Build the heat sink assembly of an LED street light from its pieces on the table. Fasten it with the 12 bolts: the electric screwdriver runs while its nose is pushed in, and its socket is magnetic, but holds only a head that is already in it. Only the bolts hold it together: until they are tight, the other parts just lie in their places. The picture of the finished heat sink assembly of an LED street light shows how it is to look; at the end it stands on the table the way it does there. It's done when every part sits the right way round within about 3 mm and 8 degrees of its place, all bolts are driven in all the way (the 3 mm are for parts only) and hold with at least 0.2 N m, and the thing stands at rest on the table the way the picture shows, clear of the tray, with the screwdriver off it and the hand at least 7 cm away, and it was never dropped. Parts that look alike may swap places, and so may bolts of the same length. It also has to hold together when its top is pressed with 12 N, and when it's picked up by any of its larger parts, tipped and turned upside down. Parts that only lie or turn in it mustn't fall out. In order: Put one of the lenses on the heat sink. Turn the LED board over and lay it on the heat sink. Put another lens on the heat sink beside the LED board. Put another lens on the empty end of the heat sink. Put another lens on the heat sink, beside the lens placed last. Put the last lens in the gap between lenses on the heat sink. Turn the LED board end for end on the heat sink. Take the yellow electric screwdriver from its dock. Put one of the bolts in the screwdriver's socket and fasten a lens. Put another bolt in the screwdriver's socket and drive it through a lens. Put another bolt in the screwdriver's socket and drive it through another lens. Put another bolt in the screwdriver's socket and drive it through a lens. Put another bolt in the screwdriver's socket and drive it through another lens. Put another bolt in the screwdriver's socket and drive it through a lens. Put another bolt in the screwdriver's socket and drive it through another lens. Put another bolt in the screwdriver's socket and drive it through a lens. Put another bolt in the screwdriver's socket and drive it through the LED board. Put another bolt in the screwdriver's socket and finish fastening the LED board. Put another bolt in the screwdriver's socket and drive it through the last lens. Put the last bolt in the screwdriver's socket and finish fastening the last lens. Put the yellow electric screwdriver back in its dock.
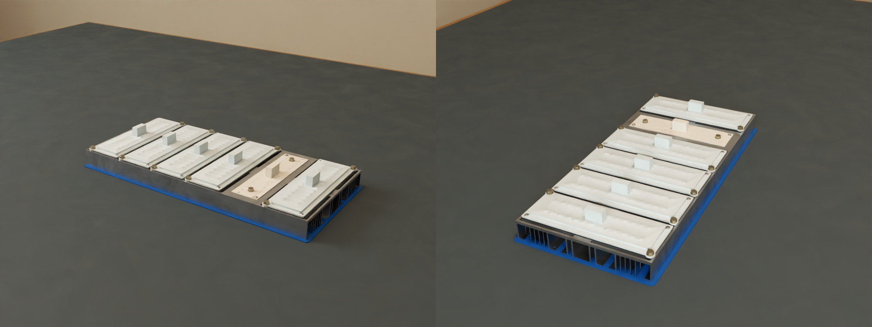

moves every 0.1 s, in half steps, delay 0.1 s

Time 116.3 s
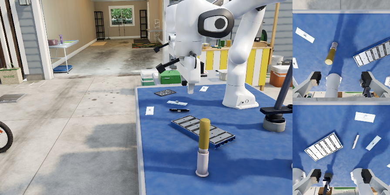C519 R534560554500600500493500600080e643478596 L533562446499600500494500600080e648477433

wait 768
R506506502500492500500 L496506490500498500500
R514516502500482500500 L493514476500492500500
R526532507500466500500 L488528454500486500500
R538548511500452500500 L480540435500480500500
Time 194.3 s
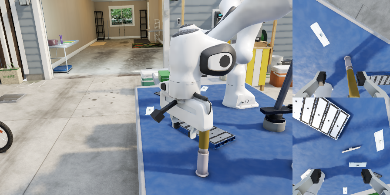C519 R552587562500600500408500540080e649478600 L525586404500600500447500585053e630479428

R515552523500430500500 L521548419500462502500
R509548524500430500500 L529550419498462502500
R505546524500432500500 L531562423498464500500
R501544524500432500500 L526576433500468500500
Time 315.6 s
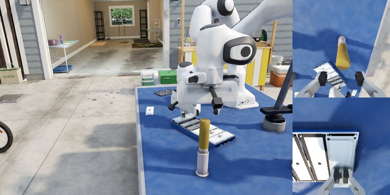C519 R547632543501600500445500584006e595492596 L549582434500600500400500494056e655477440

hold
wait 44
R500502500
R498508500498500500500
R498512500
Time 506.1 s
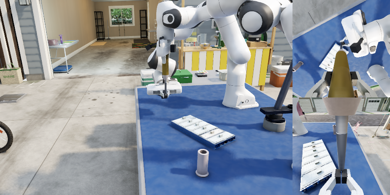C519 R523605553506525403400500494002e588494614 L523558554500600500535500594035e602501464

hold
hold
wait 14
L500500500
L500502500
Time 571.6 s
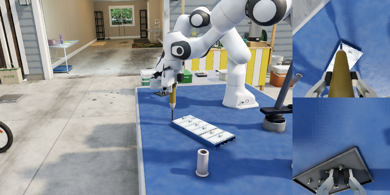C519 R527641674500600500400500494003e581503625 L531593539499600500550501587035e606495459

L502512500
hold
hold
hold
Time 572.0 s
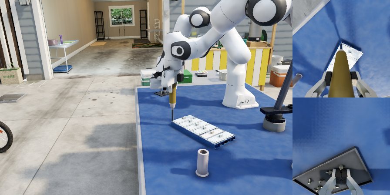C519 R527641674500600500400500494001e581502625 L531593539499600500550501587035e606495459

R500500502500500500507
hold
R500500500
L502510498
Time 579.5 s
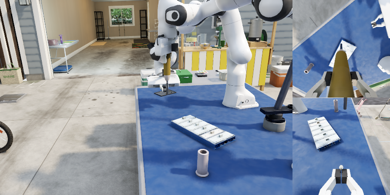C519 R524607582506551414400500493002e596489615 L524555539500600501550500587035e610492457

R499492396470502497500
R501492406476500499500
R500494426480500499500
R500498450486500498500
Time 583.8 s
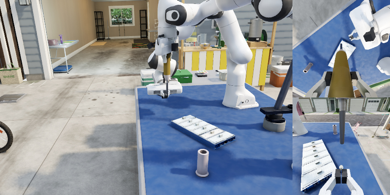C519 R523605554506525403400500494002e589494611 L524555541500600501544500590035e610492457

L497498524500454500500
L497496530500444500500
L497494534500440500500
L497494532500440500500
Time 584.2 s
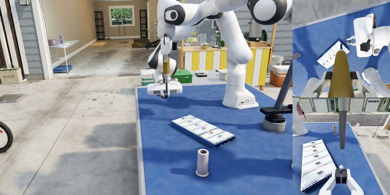C519 R523605554506525403400500494002e589494611 L523554546500600500511500599035e608495460

L497496528500444500500
L497494524500454502500
L497496518500466500500
L498498514500482500500
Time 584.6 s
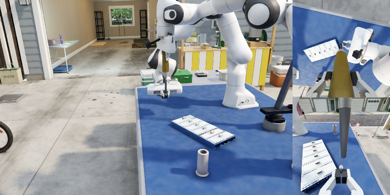C519 R523605554506525403400500494002e589494611 L523554552499600500473500596035e607498465

L496498510
L500496508502500500500
L500498502500498500500
hold
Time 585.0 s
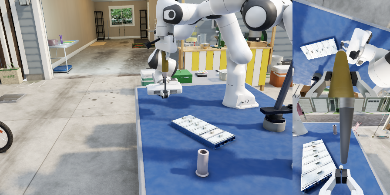C519 R523605554506525403400500494002e589494611 L522554553500600500467500595035e606500467

hold
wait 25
L502500502
L508508502
L510514502
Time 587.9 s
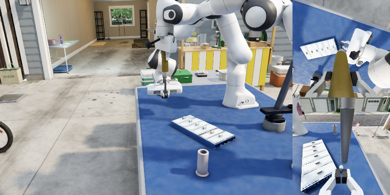C519 R523605554506525403400500494002e589494611 L523554554500600500467500594035e606500467

L504516502
R500498500 L500512500
L500510500
L500506500
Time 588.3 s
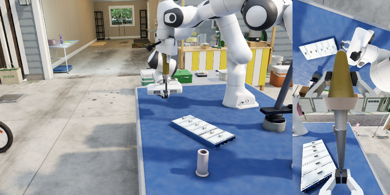C519 R523605554506525403400500494002e589494611 L524557554500600500467500594035e606500467

L500504500
L500502500
hold
hold
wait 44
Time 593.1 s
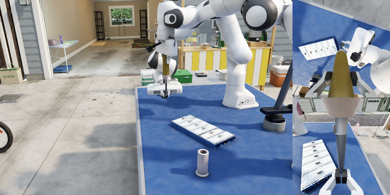C519 R523605554506525403400500494002e589494611 L523558554500600500467500594035e606500467

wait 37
R500500500498500500514
R500500500498500500510
hold
hold
hold
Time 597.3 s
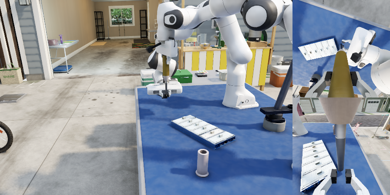C519 R523605553506524403400500494012e589494611 L523559554500600500467500594035e606500467

hold
hold
R500498512
R497494528502498500500
R496494548508498508500 L500496490
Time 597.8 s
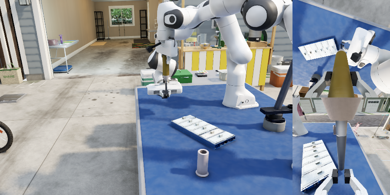C519 R523605554506524403400500494012e589494612 L523559554500600500467500594035e606500467

R498498558517494519500 L503494476
R502508568531488533500 L521502469
R504518574541482543500 L545514469
R503524578548476548500 L569526472
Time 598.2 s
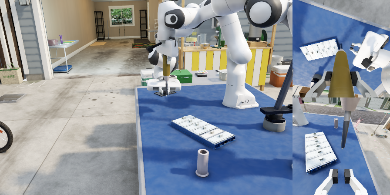C519 R523605568506541409402484487012e595489613 L526559549500600500467500594035e611494462

R505526580550470548500 L581534471
R503522580553466544500 L589538475
R503522580553464540500 L591540481
R503522578553460538500 L587538483
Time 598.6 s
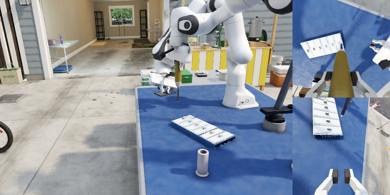C519 R524610584505569428415465461012e601486612 L541566544499600500467499594035e620487457

R503524582553456534500 L585538481
R503524582553454528500 L583540479
R501522582553452524500 L581544481
R501522582553450520500 L563546484
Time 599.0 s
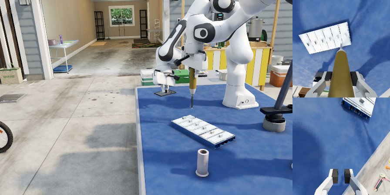C519 R525616603503593464446471421012e605484611 L562577539499600501467499594035e633481451

R501520582554450516497 L542546491
R503522588542462509507 L522538495
R503526596524478505500e480510505 L508524498
R504528606510490502500 L500510500
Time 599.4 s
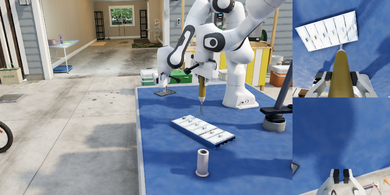C519 R526619619501600495475495403009e604484612 L570585537500600500467500594035e634481451

R506526608
R506526608
R504526606
R504526606
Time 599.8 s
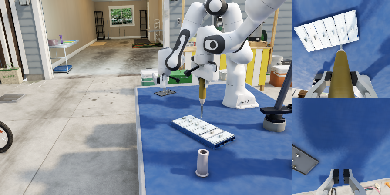C519 R527625642500600499479499402009e599488617 L570587537500600500467500594035e633481452

R507524604
R507526600e482524559
R505526592e490524572
R504522572e496520562
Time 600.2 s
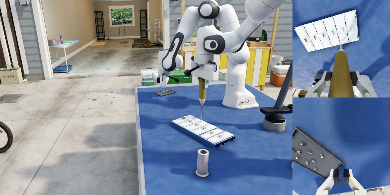C519 R529631667501600499479499402009e593494631 L570587537500600500467500594035e633481452

R503514542e501514542
R501508518
L500498500
R498500500
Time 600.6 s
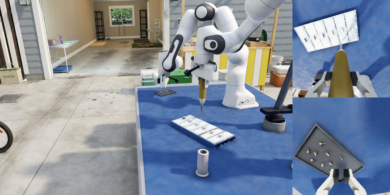C519 R530634675500600499479499402009e593496637 L570587537500600500467500594035e633481452

hold
R500500500
L500498500
hold
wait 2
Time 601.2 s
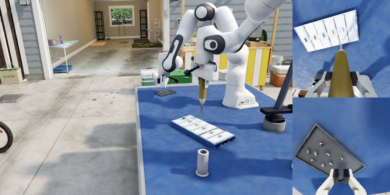C519 R529634675500600499479499402009e593496637 L570587537500600500467500594035e633481452

hold
hold
hold
hold
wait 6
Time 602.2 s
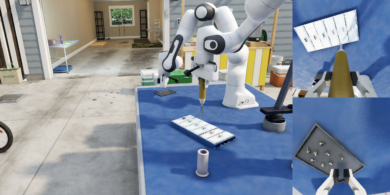C519 R529634675500600499479499402009e593496637 L570587537500600500467500594035e633481452

hold
hold
hold
hold
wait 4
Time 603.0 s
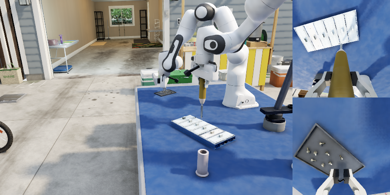C519 R529634675500600499479499402009e593496637 L570587537500600500467500594035e633481452

hold
hold
hold
hold
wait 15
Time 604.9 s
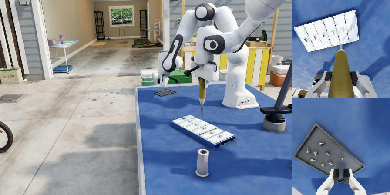C519 R529634675500600499479499402009e593496637 L570587537500600500467500594035e633481452

hold
hold
hold
hold
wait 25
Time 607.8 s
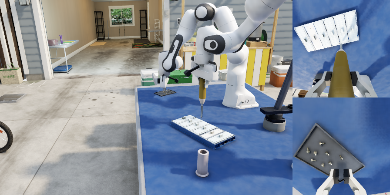C519 R529634675500600499479499402009e593496637 L570587537500600500467500594035e633481452

hold
hold
hold
hold
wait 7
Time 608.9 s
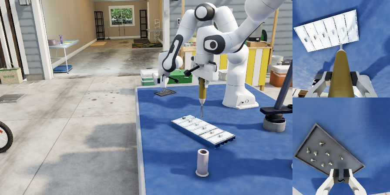C519 R529634675500600499479499402009e593496637 L570587537500600500467500594035e633481452

hold
hold
hold
hold
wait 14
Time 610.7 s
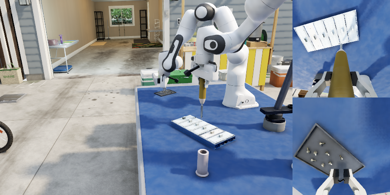C519 R529634675500600499479499402009e593496637 L570587537500600500467500594035e633481452

hold
hold
hold
hold
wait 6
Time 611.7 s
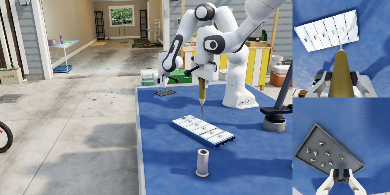C519 R529634675500600499479499402009e593496637 L570587537500600500467500594035e633481452

hold
L504504500
L506510500
L506514500
L502510500
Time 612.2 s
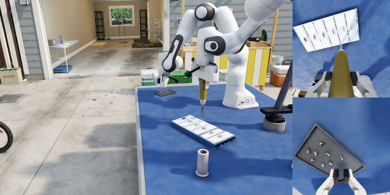C519 R529634675500600499479499402009e593496637 L571589537500600500467500594035e633481452

L500506500
L500504500
L500504500
L500504500
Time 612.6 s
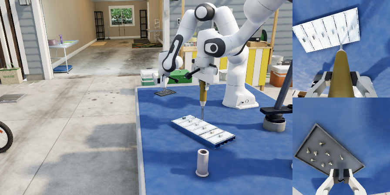C519 R529634675500600499479499402009e593496637 L571591537500600500467500594035e632482453

hold
hold
hold
hold
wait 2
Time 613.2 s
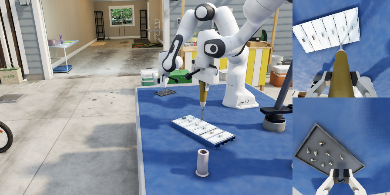C519 R529634675500600499479499402009e593496637 L571591537500600500467500594035e631482453

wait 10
R500500500500506500500 L500500500
R502500500500514500500e506498508 L500506500
R504498500500530500500 L498512498
R508498502500548500500 L498514498
R506498500500558500500 L498516498
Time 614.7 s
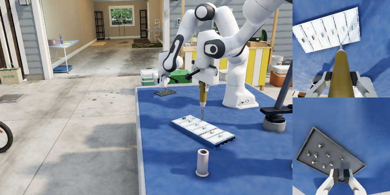C519 R530634675500600499463499407009e593495637 L570592537500600500467500594035e631482453

R510500502500566500500
R508498500500568500500
R508500500500570498500
R506500500500570498500
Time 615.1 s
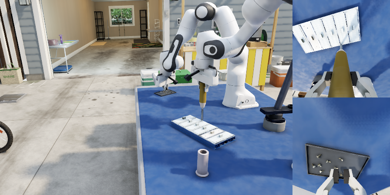C519 R532634675500600499427499431009e593495635 L570593537500600500467500594035e630482454

R506500500502568500500
R506500502502568500500
R504500500500568500500
R504500500500570500500 L502512498
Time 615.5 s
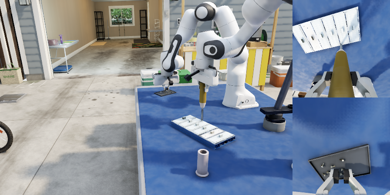C519 R533633675500600500403500477009e592495631 L570593537500600500467500594035e630482454

R504498498500570500500
R506500500500568500500
R506500500500568500500
R504502500500568498500e487504476
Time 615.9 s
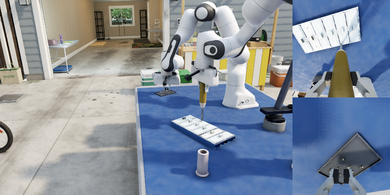C519 R534633675499600500405500530009e590495628 L570593537500600500467500594035e630482454

R504502500502568498500
R502502500502566500500
R502502502502560500500
R502502500500546500500 L500510498
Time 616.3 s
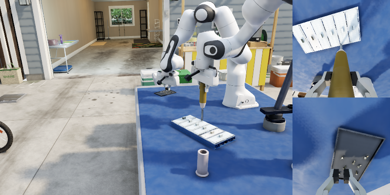C519 R535634676500600501436499577009e588496623 L570593537500600500467500594035e630482454

R500502498500530500500
R500502500500516500500 L500510498
L500512498
hold
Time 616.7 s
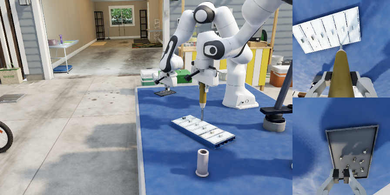C519 R535634676500600501454499589009e587496622 L570593537500600500467500594035e630482454

hold
hold
hold
L500512500
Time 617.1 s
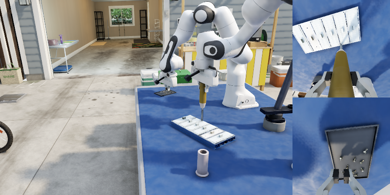C519 R535634676500600501453499588009e587496622 L570593537500600500467500594035e630482454

hold
hold
hold
hold
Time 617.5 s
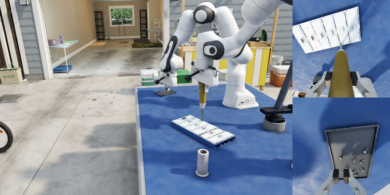C519 R535634676500600501453499588009e587496622 L570593537500600499467501594035e630482454

hold
hold
hold
hold
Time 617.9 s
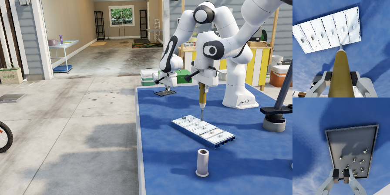C519 R535634676500600501453499588009e587496622 L570593537500600499467501594035e630482454

hold
hold
hold
hold
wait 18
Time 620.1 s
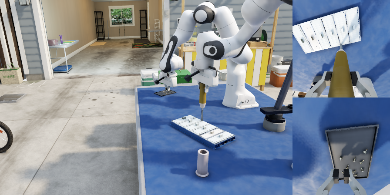C519 R535634676500600501453499588009e587496622 L570593537500600499467501594035e630482454

hold
hold
hold
hold
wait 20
